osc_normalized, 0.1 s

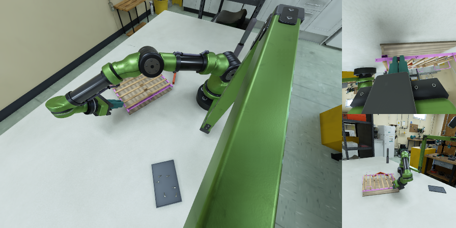R 382 297 62, -11 -67 -73, 99 -15 -1, 6. Camera 12 444 528, 23 -41 -88, -87 -49 0

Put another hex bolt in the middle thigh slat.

[0.000, 0.000, 0.000, 0.000, 0.000, 0.000, 0.76]
